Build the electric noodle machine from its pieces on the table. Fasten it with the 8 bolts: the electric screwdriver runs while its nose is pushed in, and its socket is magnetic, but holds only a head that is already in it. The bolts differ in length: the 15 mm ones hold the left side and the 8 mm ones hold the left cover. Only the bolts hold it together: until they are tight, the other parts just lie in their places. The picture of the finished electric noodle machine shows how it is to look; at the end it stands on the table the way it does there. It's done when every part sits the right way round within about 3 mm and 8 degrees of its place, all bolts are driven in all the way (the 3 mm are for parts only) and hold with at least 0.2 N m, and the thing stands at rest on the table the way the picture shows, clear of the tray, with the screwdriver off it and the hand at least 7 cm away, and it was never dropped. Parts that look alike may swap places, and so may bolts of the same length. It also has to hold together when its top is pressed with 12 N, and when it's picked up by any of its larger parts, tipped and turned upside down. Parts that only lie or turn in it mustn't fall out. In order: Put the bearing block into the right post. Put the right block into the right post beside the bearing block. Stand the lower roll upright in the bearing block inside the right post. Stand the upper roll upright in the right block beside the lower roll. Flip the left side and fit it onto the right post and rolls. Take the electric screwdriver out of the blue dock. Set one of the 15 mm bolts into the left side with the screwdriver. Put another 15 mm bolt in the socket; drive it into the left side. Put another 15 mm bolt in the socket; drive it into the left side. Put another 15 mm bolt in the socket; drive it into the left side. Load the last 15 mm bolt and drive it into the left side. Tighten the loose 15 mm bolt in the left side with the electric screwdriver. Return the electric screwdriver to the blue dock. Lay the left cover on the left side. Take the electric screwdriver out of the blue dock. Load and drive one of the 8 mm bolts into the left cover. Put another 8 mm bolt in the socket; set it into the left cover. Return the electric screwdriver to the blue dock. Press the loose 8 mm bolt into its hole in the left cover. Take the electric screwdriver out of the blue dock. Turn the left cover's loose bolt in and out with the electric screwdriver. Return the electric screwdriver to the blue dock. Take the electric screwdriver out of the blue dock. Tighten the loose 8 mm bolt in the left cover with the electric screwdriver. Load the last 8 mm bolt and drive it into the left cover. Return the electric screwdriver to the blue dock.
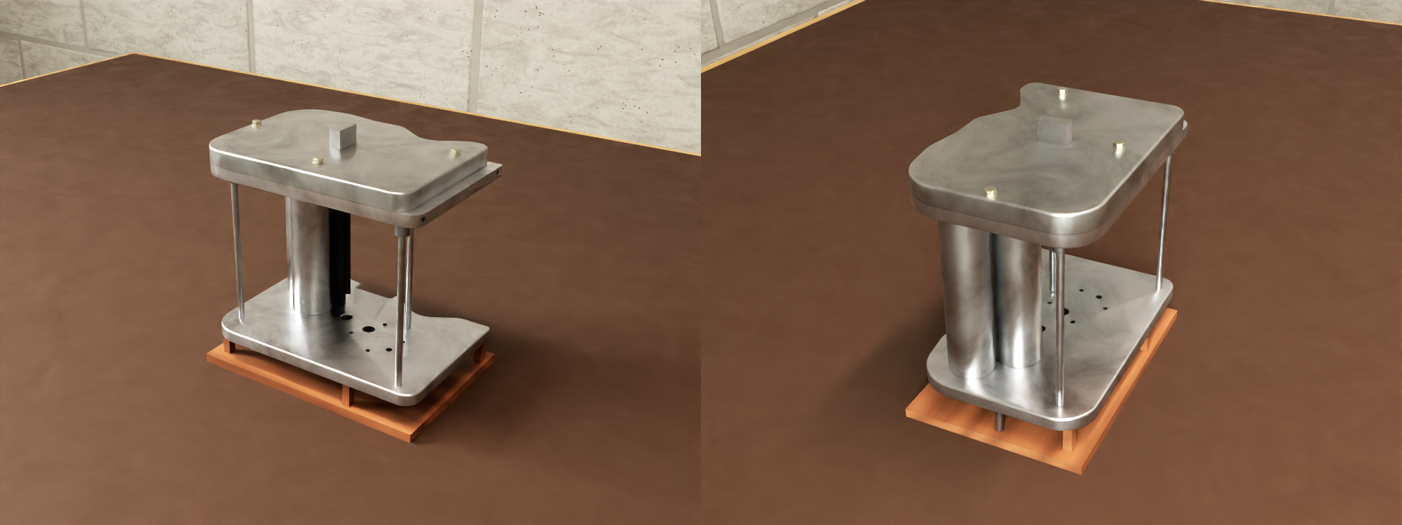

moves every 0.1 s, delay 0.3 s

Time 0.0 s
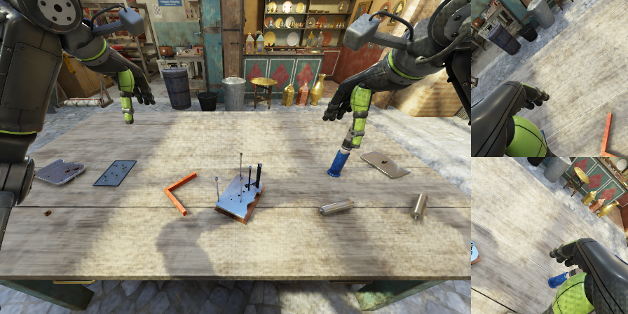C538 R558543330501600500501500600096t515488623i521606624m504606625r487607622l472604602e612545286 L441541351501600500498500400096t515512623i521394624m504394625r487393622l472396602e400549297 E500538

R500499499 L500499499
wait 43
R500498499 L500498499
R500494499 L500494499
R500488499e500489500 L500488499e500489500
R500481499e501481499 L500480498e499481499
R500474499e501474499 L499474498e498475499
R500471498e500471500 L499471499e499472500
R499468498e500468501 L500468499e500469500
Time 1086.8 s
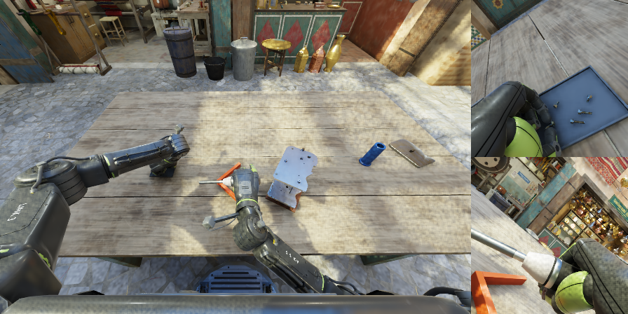C550 R504623331503577563492437577000t515541623i521547624m504545621r488547622l473589609e567629242 L427646357500598517600500499000t518464606i518442608m507456574r490460566l478461559e403578296 E500550

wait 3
Lt500496501i501505501
Lt500496500i501505500
L500501498499500500500i501505500
Lt500497500i500504500
L501501499
Lt500501499i500501499
Lt500500499m500500498r500499498l501499498
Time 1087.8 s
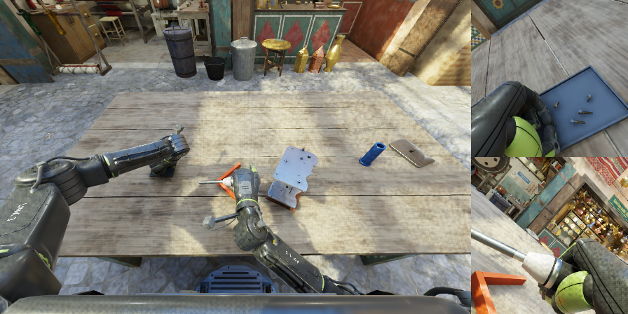C550 R504623331503577563492437577000t515541623i521547624m504545621r488547622l473589609e567629242 L427646357500599517600500499000t518461606i519446608m507456574r490460566l478461559e403578296 E500550

Li500501499m500500497r500500497
Lt500498500i500502500m500500497l501500497
R501498499 Lm500500497r500500497l500500498
hold
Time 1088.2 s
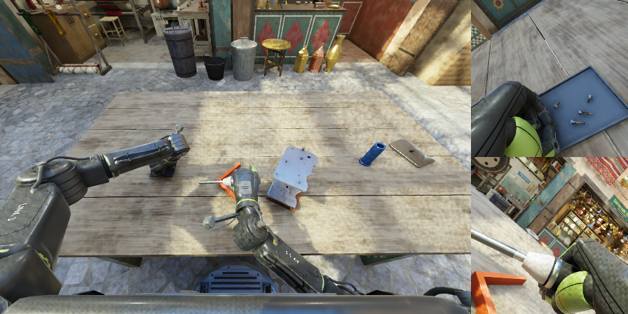C550 R504623331503577563492437577000t515541623i521547624m504545621r488547622l473589609e567629242 L426646357500599517600500500000t518461605i519447607m507456573r490460566l479461559e403578296 E500550

Lm500500498r500499498l500499499
hold
hold
hold
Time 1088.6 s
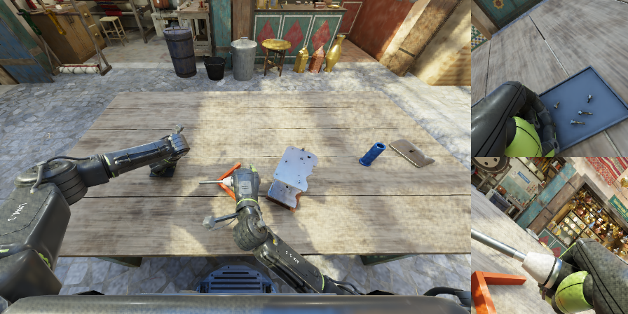C550 R504623331503577563492437577000t515541623i521547624m504545621r488547622l473589609e567629242 L427646357500599517600500500000t517461606i519447608m507456569r490459562l479460556e403578296 E500550

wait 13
Lt501497499i501504498r500500499l500500499
Lm500500498r500499498l500500498
hold
Lr500499498
Lm500500499
L501499499
L501498500
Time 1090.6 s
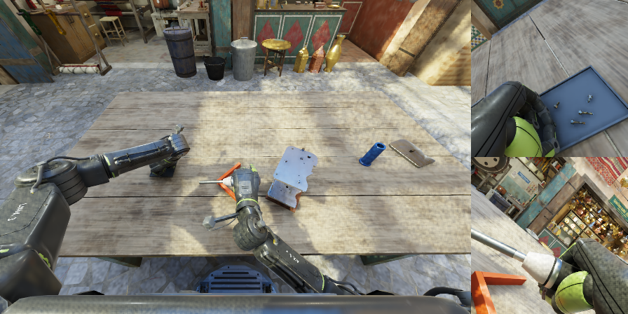C550 R504623331503577563492437577000t515541623i521547624m504545621r488547622l473589609e567629242 L427646357500599517600500500000t518460605i519448607m507456567r490458559l479460554e403578296 E500550

L501497500
L502495500l500499500
L501493499
L501491499
L500488499t500496498i500505497m500499498r500500499l500500499
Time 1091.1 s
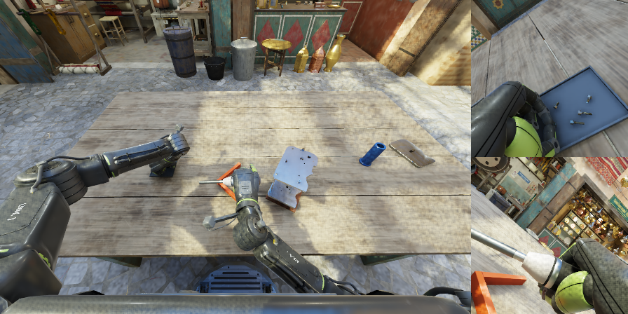C550 R504623331503577563492437577000t515541623i521547624m504545621r488547622l473589609e567629242 L427646357500599516600500499000t518460606i519448608m507456566r490458559l479460553e403578296 E500550

L501485498500501499500r500499498l500500498
L502485497500503498500m500499498
L504487497500505497500m500500498l500499499
L505490496500506496500r500500499
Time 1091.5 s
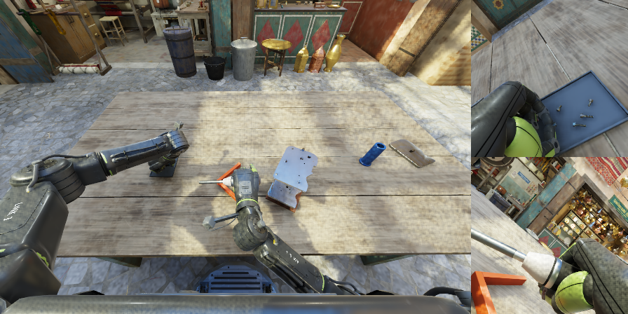C550 R504623330503577563492437577000t515541623i521547624m504545621r488547622l473589609e567629242 L427642357500599517600500499000t518460606i519448608m507456565r490458558l478459553e402576296 E500550

L505492496500507495500
L506494495500508494500e489493493
L506495494500509493500
L507496494499509493500
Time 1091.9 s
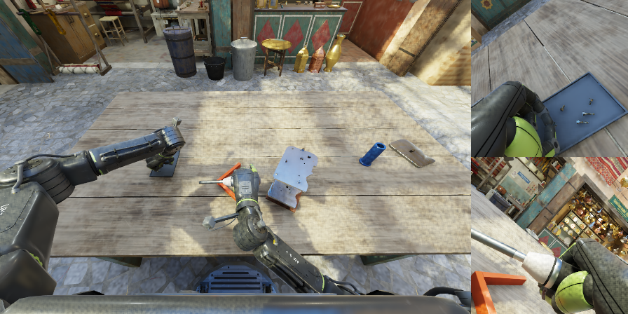C550 R504623330503577563492437577000t515541623i521547624m504545621r488547622l473589609e567629242 L429638356507598516600495492000t518460606i519448608m507455563r490457556l478458551e399574294 E500550

L507497494499509494500
L507496494500509494500
L507495494500509493500
L506495495500509493500
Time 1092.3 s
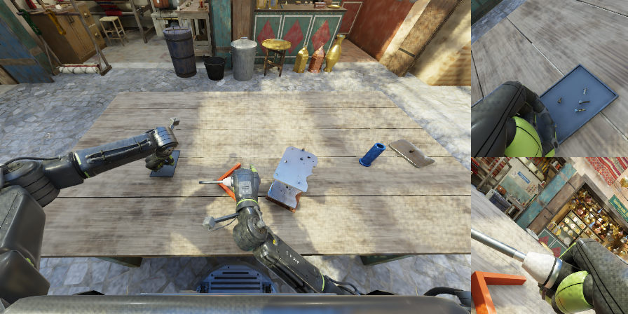C550 R504624331503577563492437577000t515541623i521547624m504545621r488547622l473589609e567629242 L431636354518597514597485479000t518460606i519448608m507455563r490457556l478458551e394572291 E500550

L506496495500509493500
L506497495499508493500
L507496495499508494500
L507496495500509494500
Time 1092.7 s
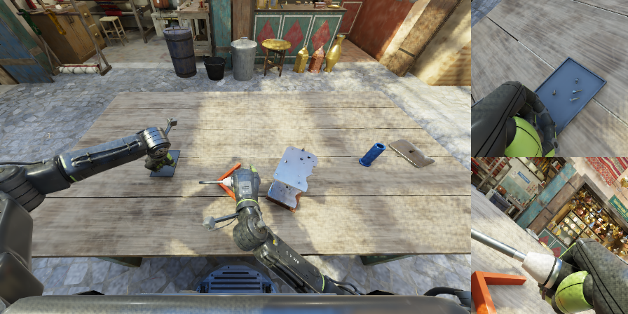C550 R504624331503577563492437577000t515541623i521547624m504545621r488547622l473589609e567629242 L434635352529595511591476466000t518460606i519448608m507455563r490457556l478458551e390571287 E500550

L506496495500509493500
L507496495500509493500
L507496495500509494500
L507497495500509494500
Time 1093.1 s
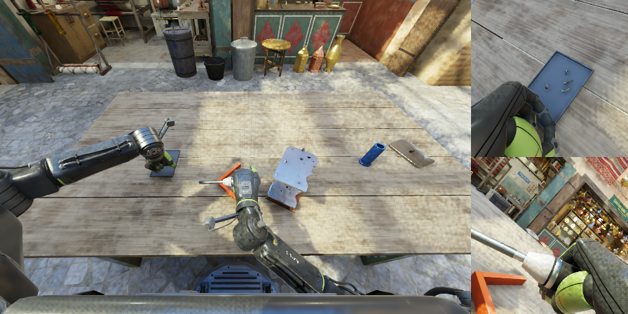C550 R504624331503577563492437577000t515541623i521547624m504545621r488547622l473589609e567629242 L437634350539592505583467455000t518460606i519448608m507455563r490457556l478458551e387570283 E500550

L506496495500509493500
L506496494499509493500
L507496494499509493500i501505497
L506496495500509493500
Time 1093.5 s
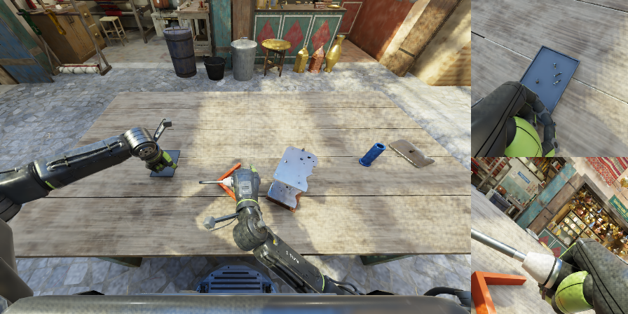C550 R504624331503577563492437577000t515541623i521547624m504545621r488547622l473589609e567629242 L440633348548588499573459445000t518460606i519448608m507455563r490457556l478458551e384570280 E500550

L506496496500508494500
L507496495500508494500
L507496495500509493500
L506497495500509493500
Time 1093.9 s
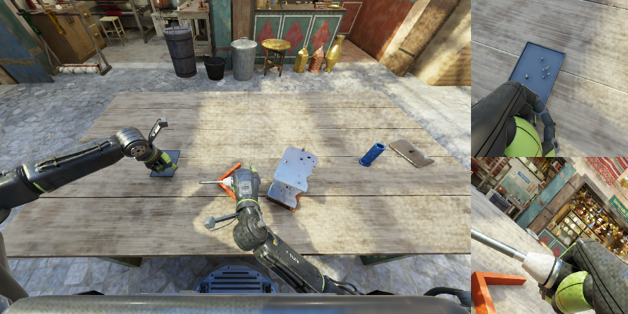C550 R504624331503577563492437577000t515541623i521547624m504545621r488547622l473589609e567629242 L443631346556582492560452436000t518460606i519448608m507455563r490457556l478458551e382569277 E500550

L506497496500509494500
L507496495500509494500
L508496495499509493500e498497499
L508496495499509493500
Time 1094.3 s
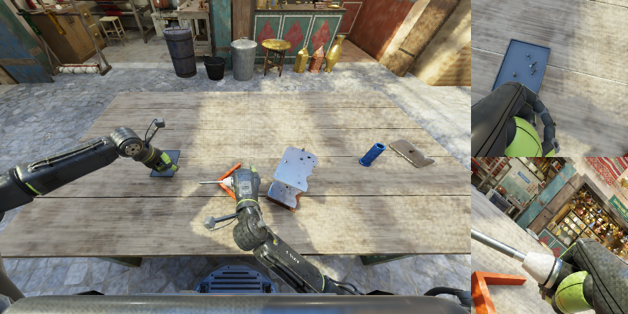C550 R504624331503577563492437577000t515541623i521547624m504545621r488547622l473589609e567629242 L446630344562576484547447429000t518460606i519448608m507455563r490457556l478458551e380569275 E500550

L507496496500508494500
L507496495500508494500
L508496494500509493500
L508496495500509493500
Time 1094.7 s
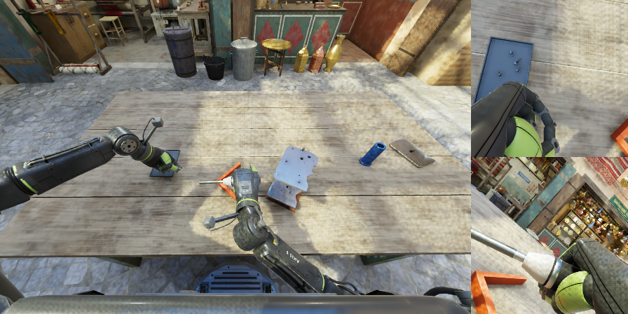C550 R505623331503577563492437577000t515541623i521547624m504545621r488547622l473589609e567629242 L449628342567570474532442425000t518460606i519448608m507455563r490457556l478458551e380568274 E500550

L507498495500509494500
L508498496500509494500
L508497496499509493500
L508496495499509493500
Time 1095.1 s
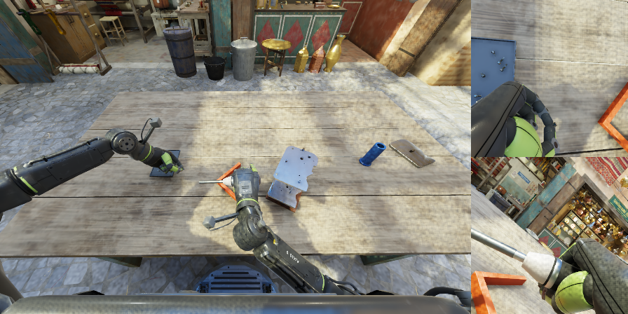C550 R505623331503577563492437577000t515541623i521547624m504545621r488547622l473589609e567629242 L452627339569563466516440422000t518460606i519448608m507455563r490457556l478458551e380569274 E500550

L507497495500509494500t500497498
L507496495500509494500
L508496495500509493500
L508497495500509493500
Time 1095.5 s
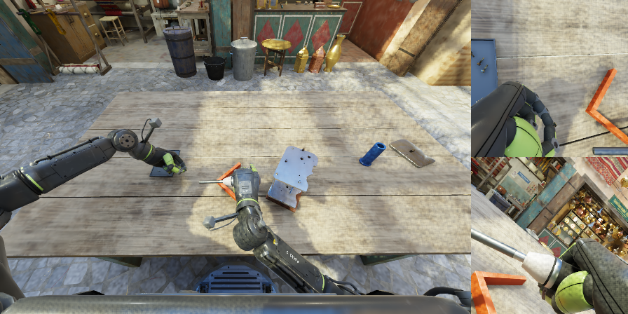C550 R504623331503577563492437577000t515541623i521547624m504545621r488547622l473589609e567629242 L455626337570556456499439421000t518460606i519448608m507455563r490457556l478458551e381571275 E500550

L508498495500508494500
L509499494499507495500
L511501492499506495500
L511503490500505496500
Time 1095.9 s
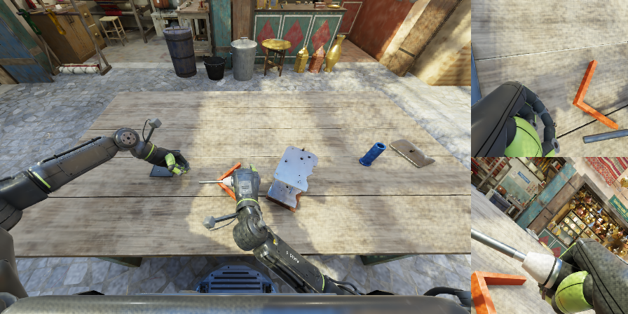C550 R504623331503577563492437577000t515541623i521547624m504545621r488547622l473589609e567629242 L458625335568550447483440422000t518461606i519448608m507455563r490457556l478458551e383574276 E500550

L511504489500503498500
L512505489500502499500
L511506490
L510505492
